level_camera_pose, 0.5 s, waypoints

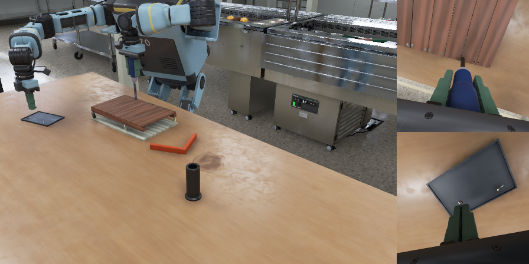R -685 560 1379, 0 100 0, 73 0 -68, 2. L -271 442 1459, 0 100 1, -80 -1 60, 34. Base. Camera 619, 0 44 90, 100 0 0
R329640595500600500573500432002 L432611615500600501420499560034 B500500500

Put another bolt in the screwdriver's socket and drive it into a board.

R330637595502600500573498431003 L431610614503600503420501560020
